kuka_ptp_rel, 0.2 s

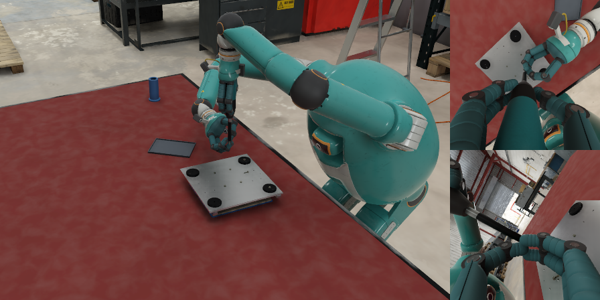R joints 54 85 -36 122 1 35 -142, 436 -97 148, 9 100 0, 56 -5 -83, 0, tips 0 -4 129, 12 1 129, -12 4 130. L joints 147 27 -72 73 -66 105 -52, 440 -101 266, 0 3 -100, -71 -70 -2, 22, tips 0 19 145, 12 -18 146, -12 -21 146. Torso joints 325. Base. Camera 1090 1040 913, -42 -75 -52, -88 48 2

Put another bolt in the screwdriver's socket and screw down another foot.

R: SET_thumb({thumb_x 0.0, thumb_y 2.2, thumb_z -0.9})
R: SET_index({index_x 0.0, index_y -1.7, index_z -0.1})
R: SET_middle({middle_x 0.0, middle_y -1.6, middle_z -0.3})
L: PTP_REL {A1 0.06, A2 0.01, A3 0.03, A4 -0.18, A5 0.01, A6 0.12, A7 -0.14}
L: GRIP(7.0)
